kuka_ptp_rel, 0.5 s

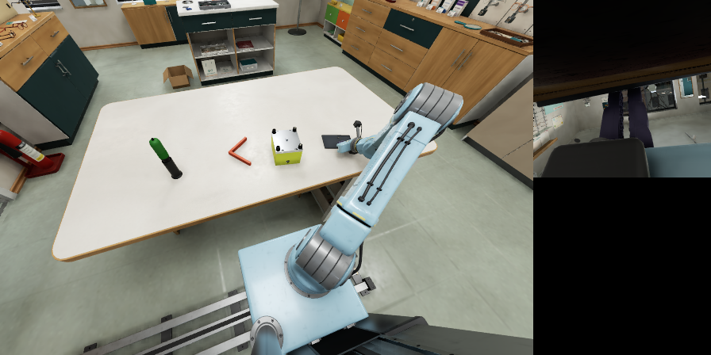R joints 58 52 7 103 86 46 19, 527 -400 777, 81 7 -58, -9 100 0, 6. Torso joints 430. Base. Camera 9 163 1407, 55 -17 -81, -30 -95 0

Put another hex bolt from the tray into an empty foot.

PTP_REL {A1 -4.89, A2 -7.22, A3 -3.28, A4 -0.30, A5 -13.78, A6 -2.08, A7 17.31}
GRIP(0.1)
